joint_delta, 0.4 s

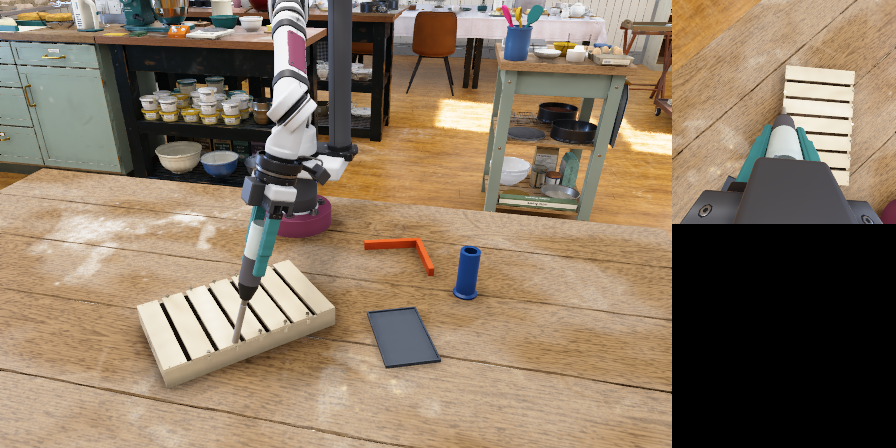R joints -18 32 88 -38 63 59, 475 79 943, 21 -23 -95, -73 -69 0, 34. Camera 1113 360 1376, -86 -20 -47, -23 97 0

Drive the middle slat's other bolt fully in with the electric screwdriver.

R441479569402461653467
